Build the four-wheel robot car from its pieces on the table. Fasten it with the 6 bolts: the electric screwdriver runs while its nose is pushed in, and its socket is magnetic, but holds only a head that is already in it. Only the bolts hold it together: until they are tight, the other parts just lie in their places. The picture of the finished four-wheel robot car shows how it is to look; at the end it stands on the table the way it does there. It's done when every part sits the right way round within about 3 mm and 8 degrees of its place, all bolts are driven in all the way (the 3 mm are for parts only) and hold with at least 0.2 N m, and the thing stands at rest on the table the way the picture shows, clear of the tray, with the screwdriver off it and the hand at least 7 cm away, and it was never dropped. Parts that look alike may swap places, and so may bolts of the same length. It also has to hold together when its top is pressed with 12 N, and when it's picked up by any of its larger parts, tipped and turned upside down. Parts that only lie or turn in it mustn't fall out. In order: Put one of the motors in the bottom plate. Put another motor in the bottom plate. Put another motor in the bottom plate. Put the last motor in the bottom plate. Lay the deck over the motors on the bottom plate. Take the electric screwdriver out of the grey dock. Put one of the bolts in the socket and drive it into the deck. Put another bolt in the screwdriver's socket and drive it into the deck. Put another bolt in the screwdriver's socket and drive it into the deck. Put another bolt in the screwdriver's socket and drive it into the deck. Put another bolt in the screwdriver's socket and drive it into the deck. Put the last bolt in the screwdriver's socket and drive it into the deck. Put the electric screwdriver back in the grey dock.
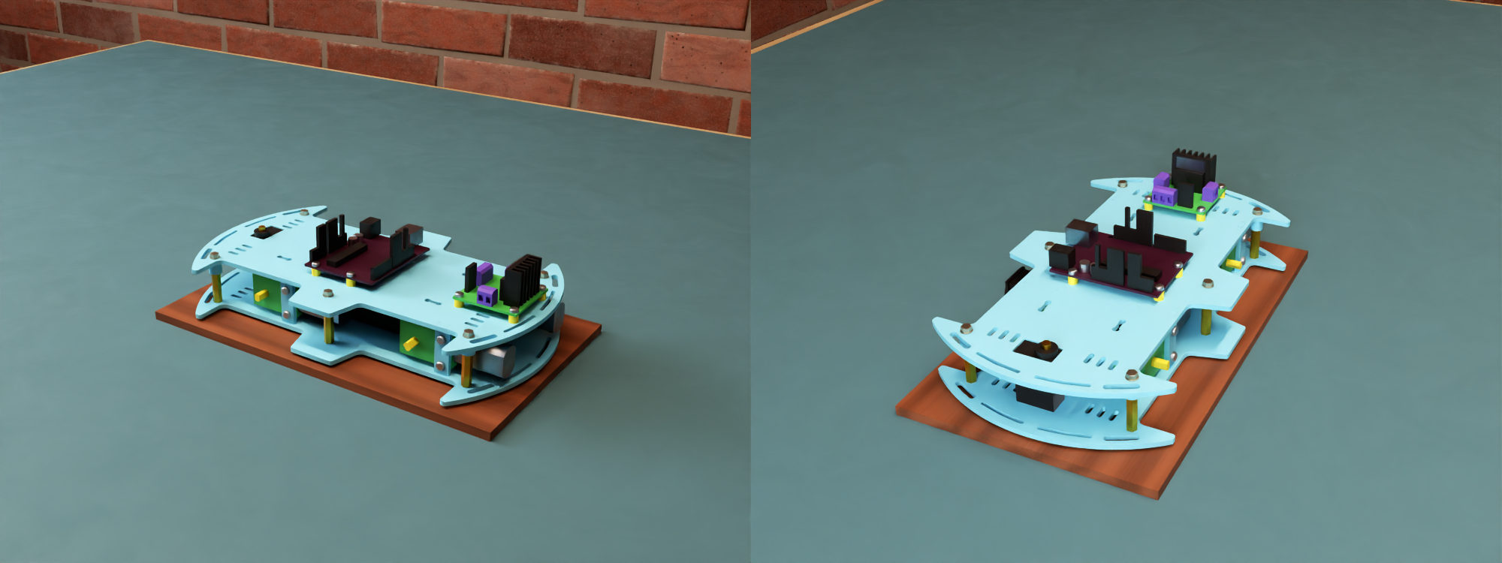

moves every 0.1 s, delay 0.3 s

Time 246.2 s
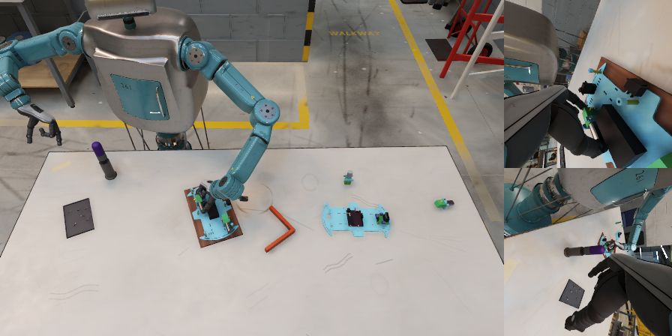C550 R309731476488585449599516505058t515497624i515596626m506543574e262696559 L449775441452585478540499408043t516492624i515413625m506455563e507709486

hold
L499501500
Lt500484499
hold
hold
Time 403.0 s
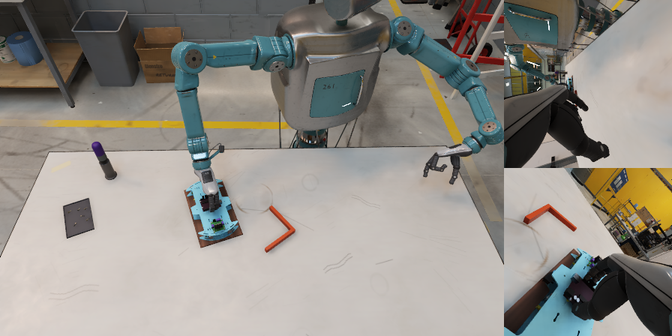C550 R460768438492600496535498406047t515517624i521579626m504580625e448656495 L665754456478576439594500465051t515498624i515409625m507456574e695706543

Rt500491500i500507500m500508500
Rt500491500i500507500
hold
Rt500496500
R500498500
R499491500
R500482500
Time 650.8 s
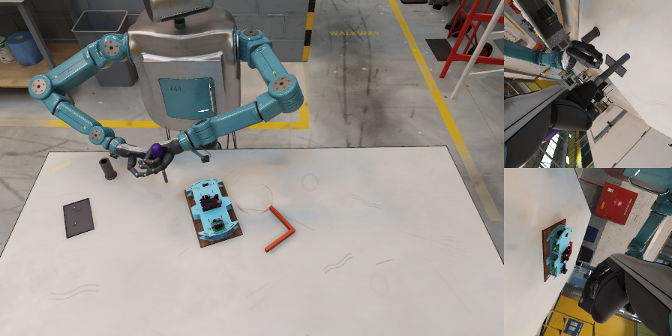C550 R405742445535538414594485532000t518541606i520553607m507545563e309705515 L416715428454515412587485452000t536435602i520465571m506466570e523672471

R523512497490492502500
R522510493492493502500
R518503487495496501500
R513499484498498500500
R507498490
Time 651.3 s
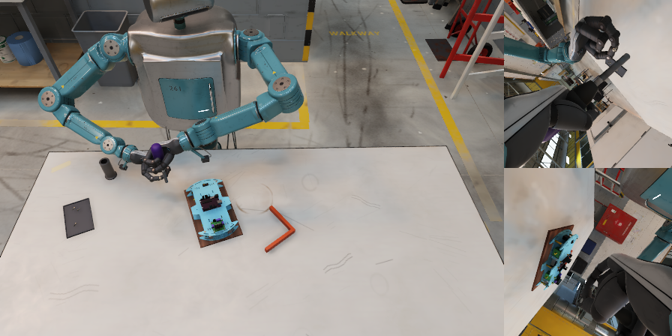C550 R418748445548522415587497549000t518541606i520553607m507545563e316713510 L416715428454515412587485452000t536435602i520465571m506466570e523672471

hold
hold
Lm500491486
hold
hold
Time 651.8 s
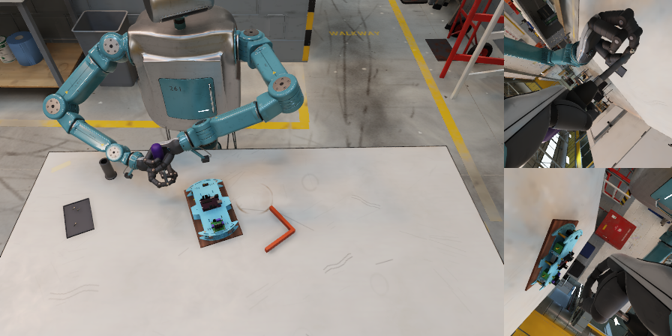C550 R424749440552518416585500553000t518541606i520553607m507545563e321715503 L416715428454515412587485452000t536435602i520465571m506466570e523672471

hold
hold
hold
hold
Li503489483
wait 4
R500500500500499500500 L500499501501501499500
R499501499499496500500e501500498 L499499502501505499500
R499502499498493500500 L499499502500507500500
R499503500498493500500 L499500501500507500500
R499502499499495500500 L499499501501505500500
R500501499499496500500 L499499501501504500500
hold
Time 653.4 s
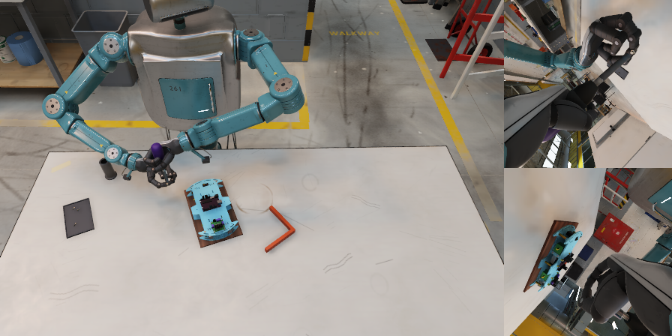C550 R424749440556517419582500557000t518541606i520553607m507545563e321715502 L415714429449516415584485447000t536435602i520465571m505466570e525675472

hold
Rt501505497 Lt498494496
hold
hold
hold
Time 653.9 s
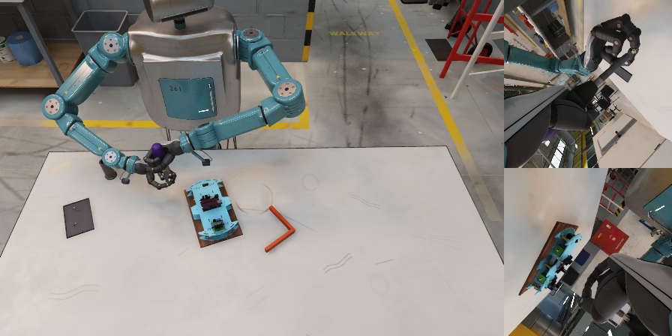C550 R424750440561516422579501562000t518541606i520553607m507545563e322714501 L415714429445516418581485443000t537435602i520465571m505466570e526678472

Li502489483
hold
Ri500496498
hold
Lt497495497
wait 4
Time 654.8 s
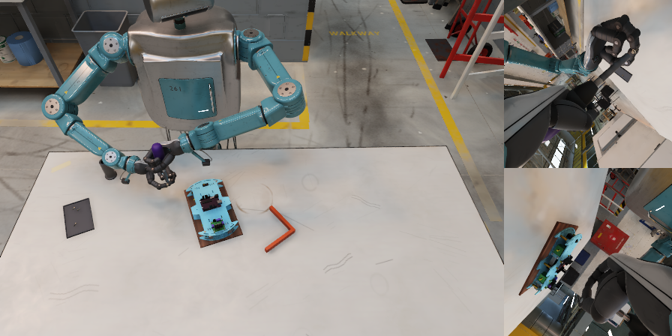C550 R424750440561516422579501562000t518541606i519553607m507545563e322714501 L415714429445516418581485443000t537435601i520465571m505466570e526678472

hold
hold
hold
hold
Lt498494497
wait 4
Li502489484
hold
hold
hold
R500499500500499500500
R500496501 Lm500491487
R500495501
R501494501500499500500
R502494501
R501495501
hold
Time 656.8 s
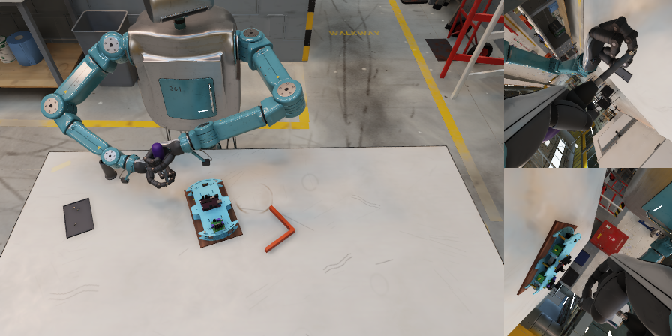C550 R424748440562516423578501563000t518541606i519553607m507545563e321713500 L415714429445516418581485443000t536435602i519465572m505466571e526678472

R500498500
R500498500500498500500
R500499500500496500500 Lt497493496i503489483
R500500499500495500500 Lm500491486
R501499499500496500500
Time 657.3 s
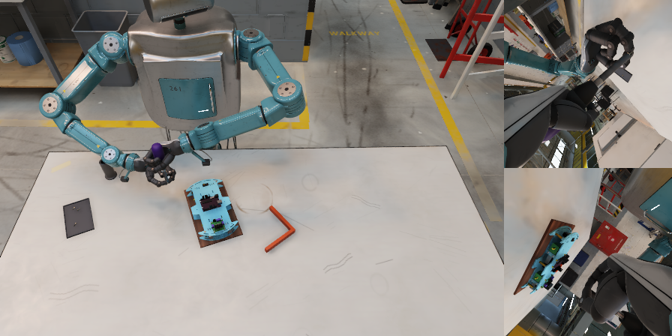C550 R425746441562516423577501563000t519541606i519553607m507545563e321712500 L415714429445516418581485443000t536435602i519465572m505466571e526678472

R502499499500499500500
R502500501500505500500
R501500502500508500500
R499500502500509500500
R498500500500507500500 Lt498493496
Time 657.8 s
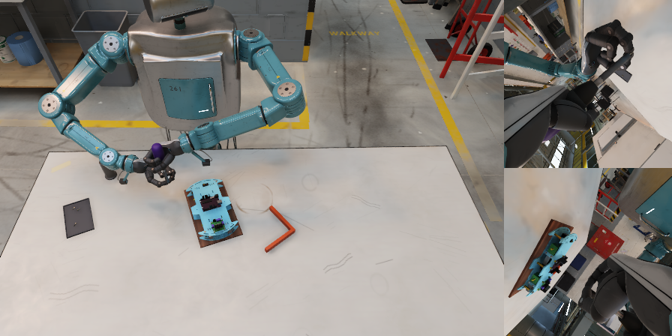C550 R425746440567516427574501568000t519541606i519553607m507545563e322710498 L415715429445516418581485443000t536435602i520465571m505466571e526678472

R499500499
R500499499500497500500
R500499499500492500500
R500499500500492500500
R500500500500498500500
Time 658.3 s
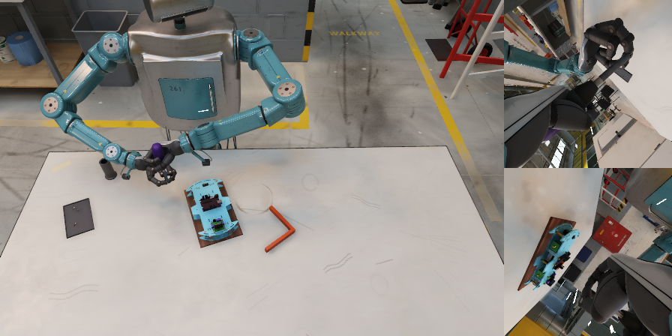C550 R425746440558516420581501559000t519541606i519553607m507545563e321713501 L415714429445516418581485443000t537435602i520465571m505466571e526678473

R500499500500502500500
R500499501 Lm501491486
R500500500
R500501500t500505497
R500502500 Lt497493495
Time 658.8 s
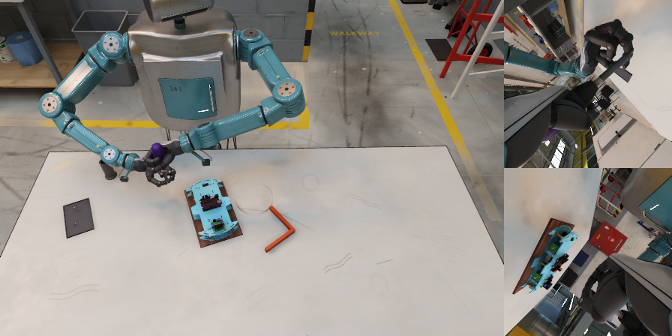C550 R425746440562516423577501563000t519541606i519553607m507545563e321711499 L415714429445516418581485443000t537435602i520465571m505466570e526678472

Lm500491486
R501501500
L500499500
R500501500
hold
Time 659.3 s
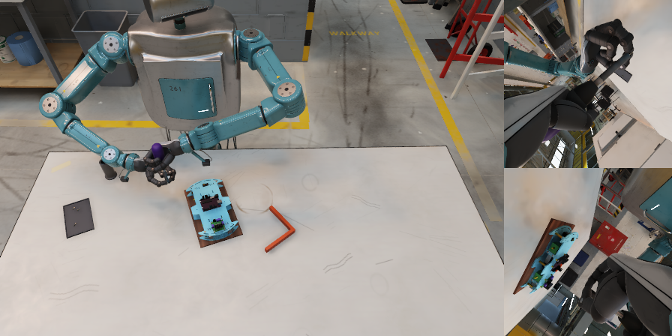C550 R425746440562516423578501563000t518541606i519553607m507545563e321711500 L415715429445516418580485443000t536434601i520465571m506466571e526678472

hold
Lt498494497
hold
Li502489484
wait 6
Ri501495497 Li502489483
hold
hold
hold
hold
Lt497493496
Lm499491486
hold
hold
hold
hold
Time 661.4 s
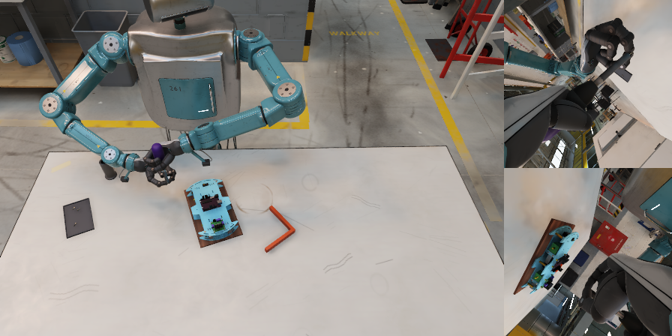C550 R425746440562516423578501563000t518541606i519553607m507545563e321712500 L415715429445515418581485443000t536435602i520465572m505466571e526679473

Lm500491486
hold
hold
Lm501491486
hold
Lt497494496
hold
hold
hold
hold
Li503489483m500491485
hold
Rt500504498
Lt498494497
hold
hold
hold
hold
hold
hold
hold
hold
hold
hold
Lm500491486
hold
hold
Lt498493496i502489483
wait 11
Lt497493495
hold
hold
hold
hold
hold
hold
Lt497494497
Rt500502499i500497499 Li503489483
Rt500501500i500499500
Rt500499500i500501500
Rt500498500i500502500
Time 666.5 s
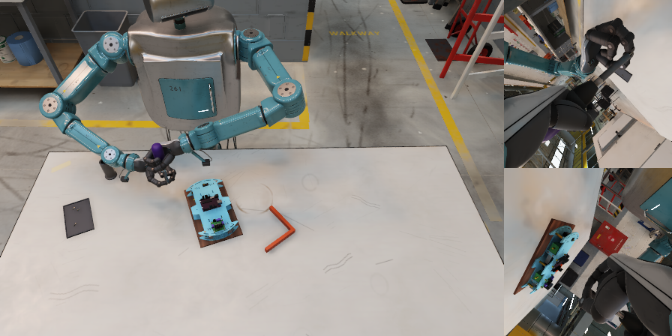C550 R425746440562516423578501563000t518541606i519553607m507545563e321712500 L415714429445515418581485443000t536434602i520465572m505466570e526678472

Rt500497500i500503500 Lt498494496
Rt500497500i499504500
Rt500496500i499504500m500499504
Rm500499506
Ri500502500m499500507
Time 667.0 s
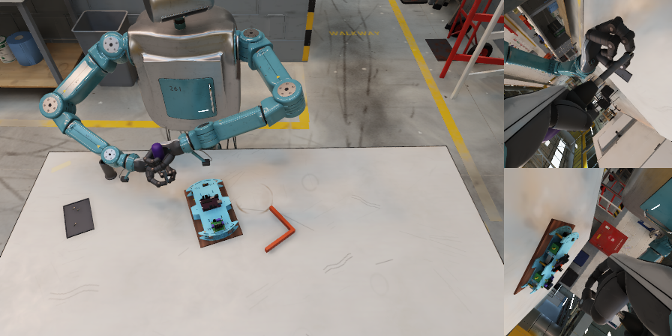C550 R425746440562516423578501563000t517538606i519556608m507545563e321712500 L415714429445516418581485443000t536435602i520465572m505466570e526678472

Rm499500506
R499500502t500498501i500502500m500500505
R498501504
R495501507m500500502 Lt498495497
R492500510t500499500
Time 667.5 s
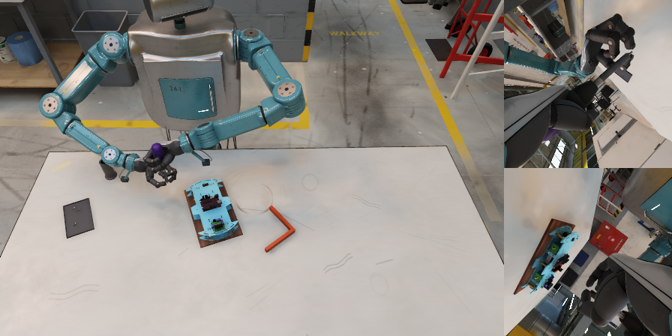C550 R425746440562516423578501563002t517535606i518560608m506544571e321712500 L415714429445516418581485443000t536434601i520465572m505466570e526678472

R490499506500502500500m500500501 L505497498i502489483
R490497491502507499500m500500501 L515492493
R490495475503511497500 L526488487500499499500
R489495464504515496500 L535488483500498499500
R485495460505518496500 L541490480500497500500
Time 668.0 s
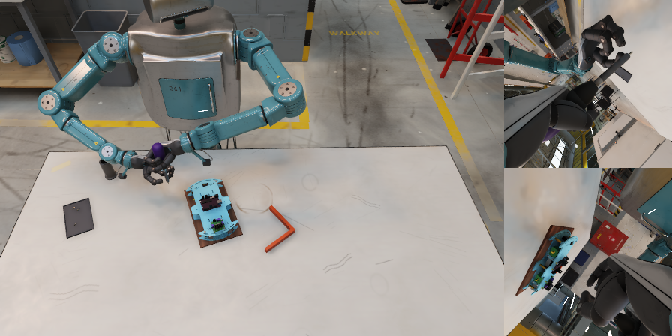C550 R421746443560516422579501561004t517533607i518561608m506544574e318711503 L416714429445516418580485443000t537435601i520465571m505466570e527678473

R481495461505519496500 L546498479501497500500
R477496464506519496500 L547505478501497500500t497494497
R473498468507519496500 L547511479500497500500
R470500472507518497500 L546516479500497500500
R468502476508518497500 L544520480501497499500
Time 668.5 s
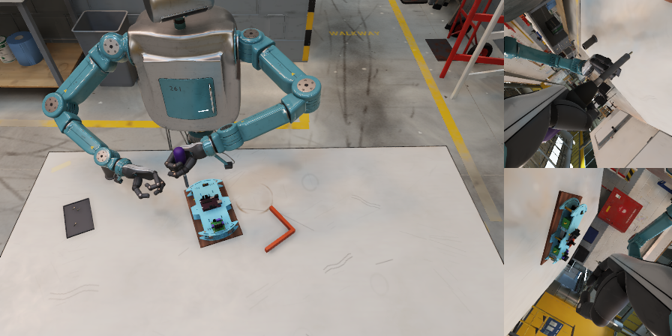C550 R413744423537520409593491535004t517533607i518561608m506543574e321715504 L437710419448516416583485446000t537435601i520465571m505466570e540681481

R467504479509518496500 L541525481500497499500
R465506482509517496500 L537529482500498500500
R465507486510517496500 L534533483500498500500
R464509489511517496500 L529532486501498500500
R464511492512516496500 L521530490501498500500
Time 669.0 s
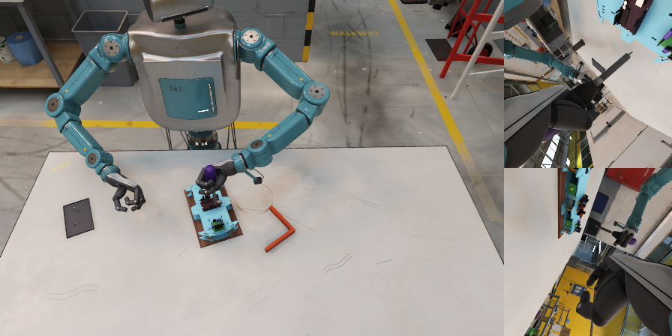C550 R395745409508534406598482502004t517533607i518561608m506543574e321717506 L461721409452516414585485450000t536435602i520465571m505466570e548694491

R464513495512515496500 L511526494m501491486
R464513499512514496500 L504520497
R463514503513514495500 L501510499
R464514505514513494500
R466514507514513494500
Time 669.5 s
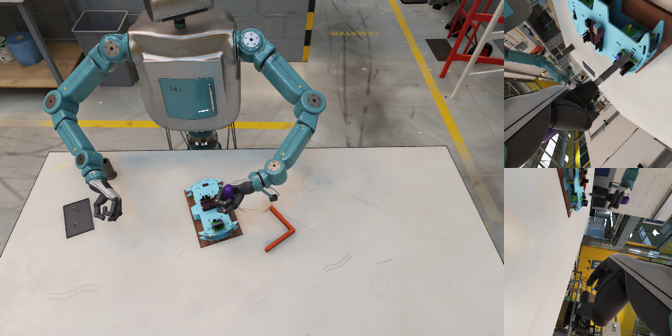C550 R376752404485553417593478469004t517533607i518561608m506543574e319716508 L472736404454516413586485452000t536435602i520465571m506466570e547705495

R467515509515512494500 Lm500491486
R468516513515511493500
R468515516515510492500
R469516520515510492500
R471514523515509491500
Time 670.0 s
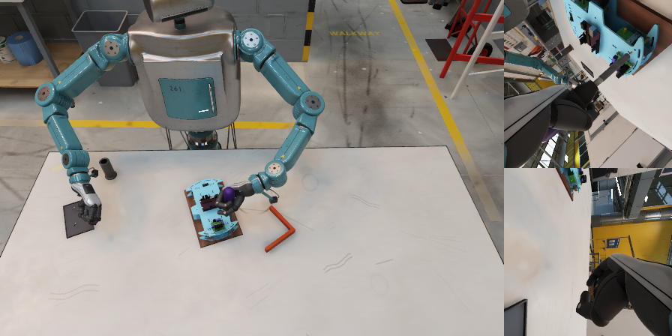C550 R357761408474574438580481444004t517533607i518561608m506543574e314710510 L472738404454516413586485452000t536435602i520465571m506466570e546707495

R474514526515508490500 Li503489483
R476512528515507489500
R478511531515506488500
R480508531514506488500
R484506528512505488500
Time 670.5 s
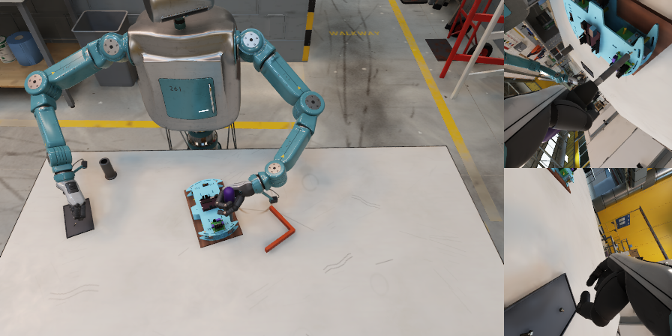C550 R342768419479590463568486428004t517533607i518561608m506543574e308700514 L472738404454516413586485452000t536435602i520465571m506466570e546707495

R489505522509503491500
R495503511505501495500
hold
R501500500
hold
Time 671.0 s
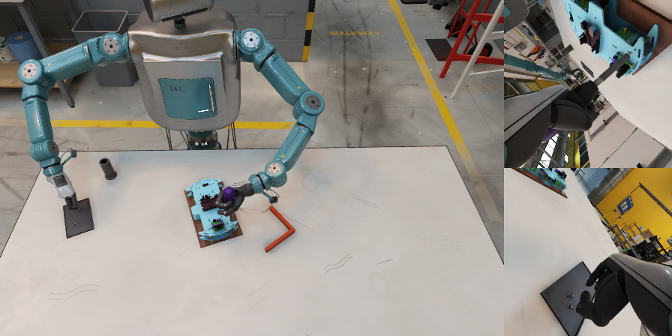C550 R333773435494599486559492420004t517533607i518561608m506543574e304692520 L472738404454516413586485452000t536435602i520465571m506466570e546707495

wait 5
Li502489483
hold
hold
Lm500491487
hold
hold
hold
Lt498493496
hold
hold
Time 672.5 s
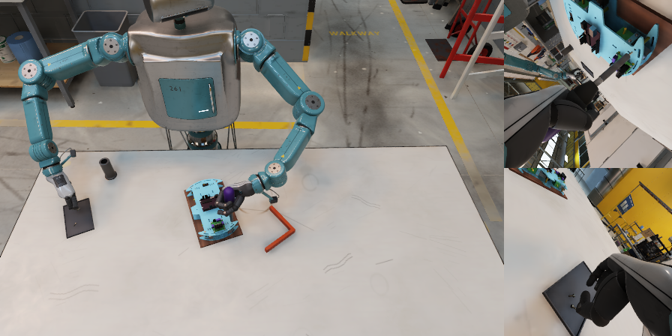C550 R333773435496599487559492420004t517533607i518561608m506543574e304692520 L472738404454516413587485452000t536435602i520465571m505466570e546707495

hold
hold
Lt498494496
hold
hold
Li503489483
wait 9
Li502489483
hold
hold
hold
hold
hold
hold
Lt497495497
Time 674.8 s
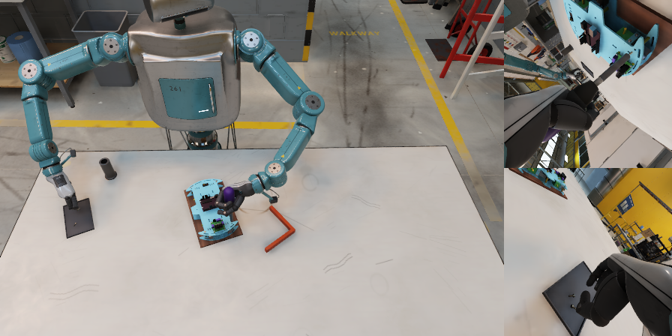C550 R333773435496599487559492420004t517533607i518561608m506543574e304692520 L472738404454516413587485452000t537435602i520465571m505466570e546707495

hold
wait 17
L499501500
L499503500500500499500m499491486
L499503500
L500503500m500491486
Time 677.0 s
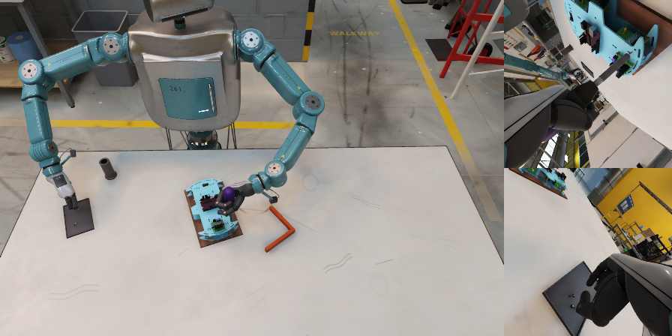C550 R333773435496599487559492420004t517533607i518561608m506543574e304692520 L472738404454516413587485452000t536435602i520465571m505466570e546707495

L500502500i503489483
L500501500
L500501500
hold
L501500500
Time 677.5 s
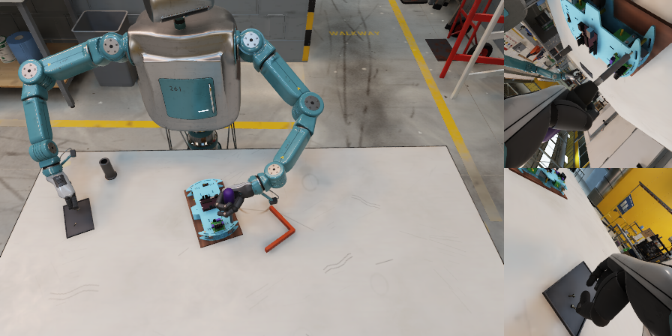C550 R333773435496599487559492420004t517533607i518561608m506543574e304692520 L472739404454516412586484452000t536435602i520465571m505466570e545708495

hold
L500500501
hold
L499500500
L499500498
L501500500
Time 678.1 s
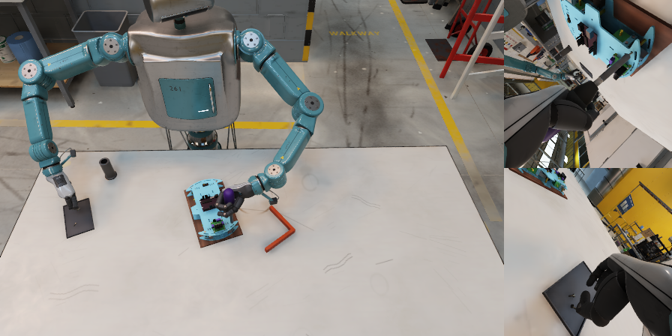C550 R333773435496599487559492420004t517533607i518561608m506543574e304692520 L472740404454516412586484452000t536435602i520465571m505466570e545708495

L502501502t498494497
L500501501
L497501499
L499501498
L503501498
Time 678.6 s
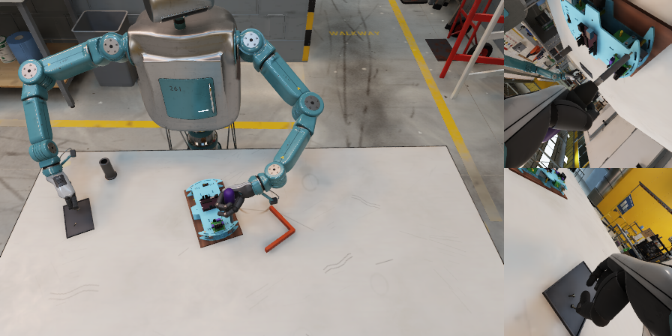C550 R333773435496599487559492420004t517533607i518561608m506543574e304692520 L472740404454516412586485452000t536435602i520465571m505466570e545708495

L502498500
L499499502
hold
L500500500m501491486
hold
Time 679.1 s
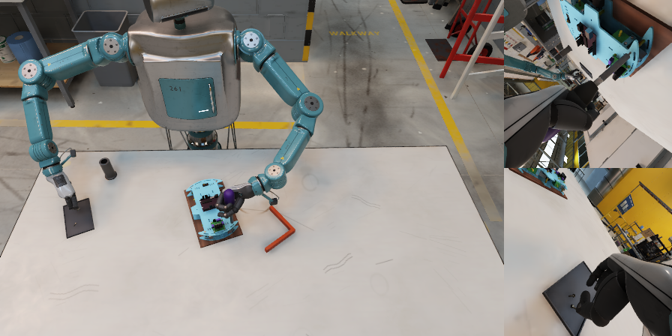C550 R333773435496599487559492420004t517533607i518561608m506543574e304692520 L472740403454516412586485452000t537435602i520465571m505466570e545708494

L500500500i502489483
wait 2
Lt497494496
L500501500m500491486
L500503500
L500504500
L500504500
L500505500
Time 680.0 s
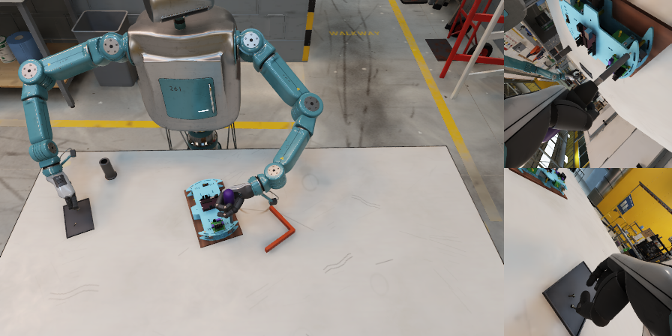C550 R333773435496599487559492420004t517533607i518561608m506543574e304692520 L472741404454516412586485452000t536435602i520465571m506466570e545708495

hold
L500504500
L500505501
L500505501
hold
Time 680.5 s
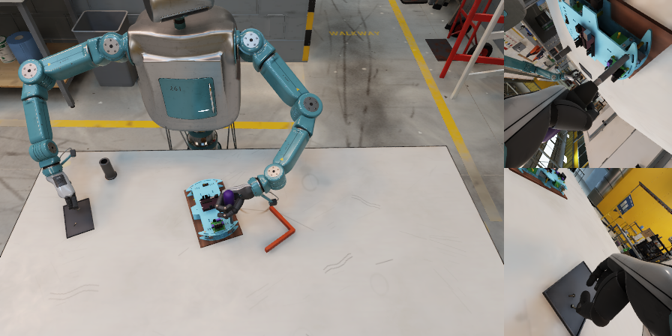C550 R333773435496599487559492420004t517533607i518561608m506543574e304692520 L472742403454517413586485452000t536435602i519465571m506466570e544709494

L500505500
hold
L500505501
L501505501
L501506501
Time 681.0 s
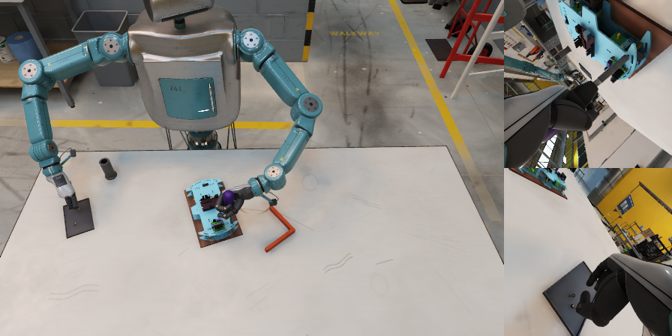C550 R333773436496599487559492420004t517533607i518561608m506543574e304692520 L472742403455517413586485452000t536435602i519465571m506466570e544709494

hold
Li503489483
hold
hold
L500506501
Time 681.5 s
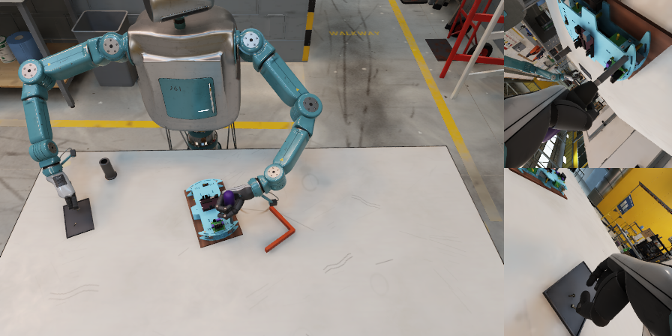C550 R333773436496599487559492420004t517533607i518561608m506543574e304692520 L472743403454517413586485452000t536435602i519465571m505466570e544709494

hold
hold
hold
hold
hold
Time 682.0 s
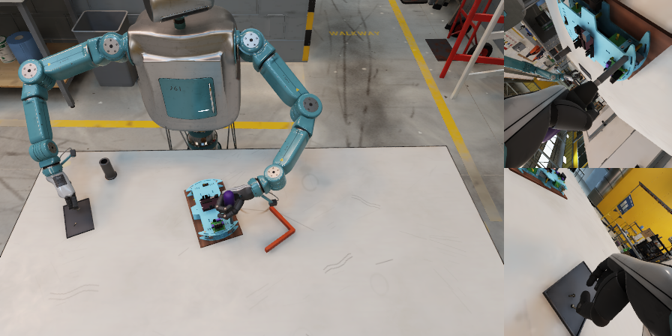C550 R333773436496599487559492420004t517533607i518561608m506543574e304692520 L472743403455517413586485452000t536435602i520465571m505466570e544709494

hold
hold
hold
L500506500
hold
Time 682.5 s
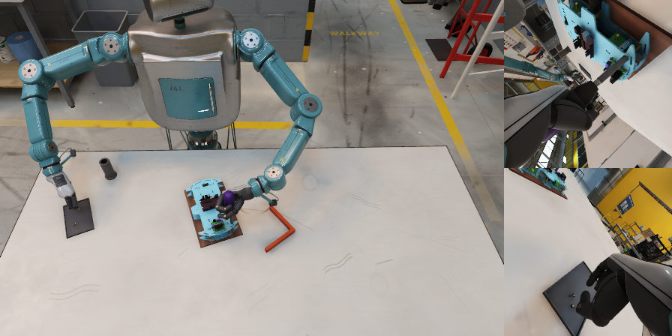C550 R333773436496599487559492420004t517533607i518561608m506543574e304692520 L472743403455517413586485452000t536435602i520465571m505466570e544709494

L500505501m500491487
hold
hold
hold
L500506501
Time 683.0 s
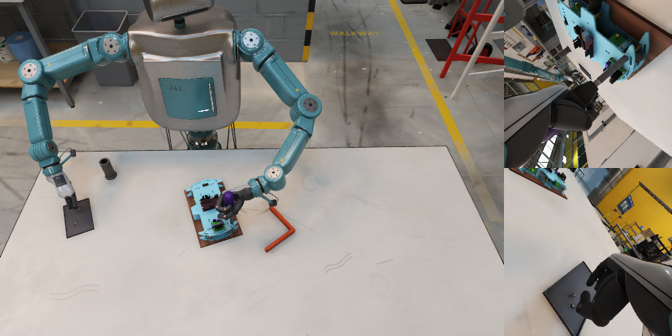C550 R333773436496599487559492420004t517533607i518561608m506543574e304692520 L472743403454517413586485452000t536435602i520465571m505466570e544709494

hold
hold
hold
hold
Lt498494497
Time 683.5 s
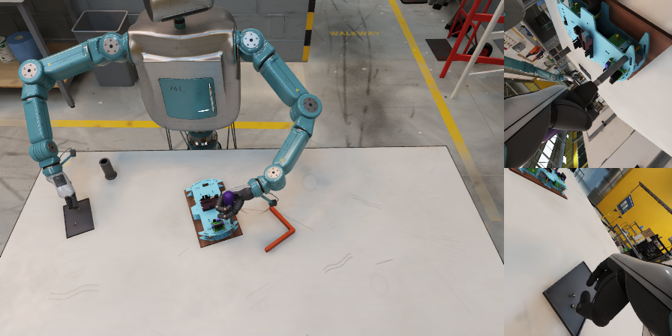C550 R333773436496599487559492420004t517533607i518561608m506543574e304692520 L472743403454517413586485452000t536435602i520465571m505466570e544709494

L500506500
hold
hold
L501505501
hold
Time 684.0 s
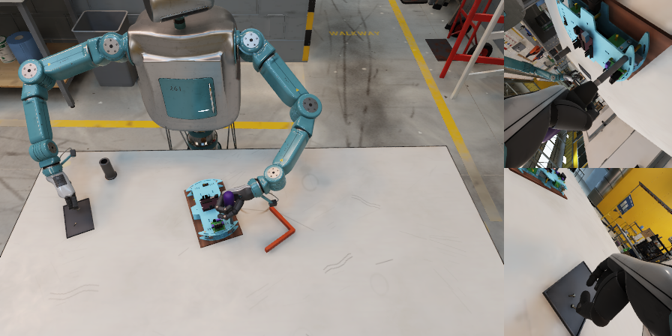C550 R333773436496599487559492420004t517533607i518561608m506543574e304692520 L472743403454517413586485452000t536435602i520465571m505466570e544709494

hold
hold
hold
hold
L500505500499500500500
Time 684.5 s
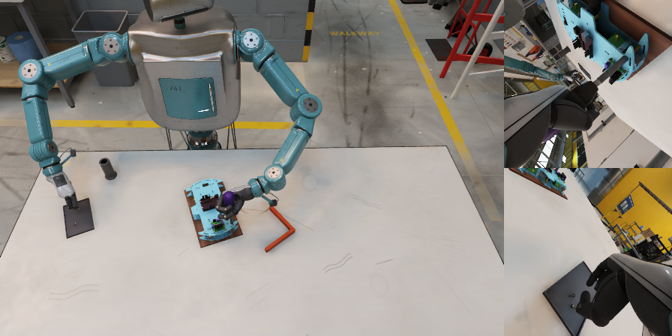C550 R333773436496599487559492420004t517533607i518561608m506543574e304692520 L472743403455517412587485453000t537435602i520465571m505466570e544709494

L501503500499497500500
L501501500499495500500
L501500500
L501499501t498494496
L501495501
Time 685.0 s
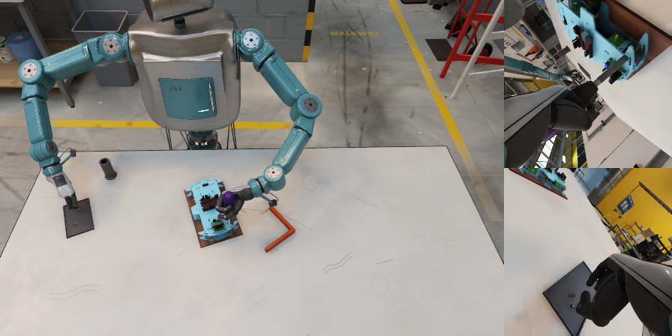C550 R333773436496599487559492420004t517533607i518561608m506543574e304692520 L472743403456517412587485454000t537435602i520465571m505466570e544709494

L500492501
L500489500
L500492500
hold
hold
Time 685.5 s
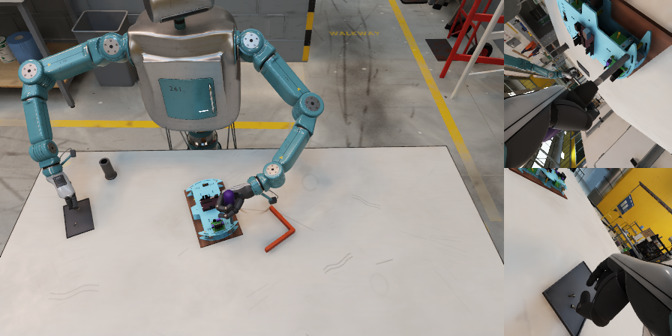C550 R333773435496599487559492420004t517533607i518561608m506543574e304692520 L473741403459516410589484456000t537435602i520465571m505466570e546708496

hold
hold
Li502489483
hold
L500499501501500500500
hold
L500500500t497494497
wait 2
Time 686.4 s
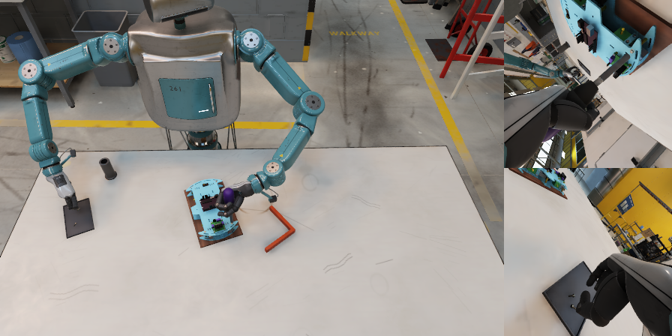C550 R333773435496599487559492420004t517533607i518561608m506543574e304692520 L473739403459516410589484456000t537435602i520465571m505466570e546707495

hold
hold
hold
Lm501490487
hold
hold
Lt497494496
hold
hold
hold
Lm500491487
hold
hold
hold
hold
hold
hold
hold
hold
hold
Lt498495497
Lm500491486
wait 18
Li503489484
hold
Lt497495498
hold
hold
hold
hold
hold
hold
hold
Lt498494496
hold
Li502489483
hold
hold
hold
hold
hold
hold
hold
Lm499491486
hold
hold
hold
Lm500491487
